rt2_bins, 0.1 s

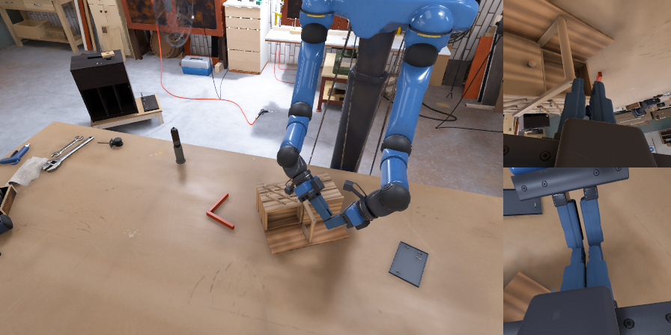R 698 184 190, 24 82 -52, 95 -8 31, 6. L 707 206 171, 20 -62 -76, 95 -7 31, 10. Base. Camera 1336 359 948, -60 -44 -67, -58 81 -1

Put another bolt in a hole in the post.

0 123 123 130 125 131 124 254 125 137 130 132 129 130 228 128 128 128
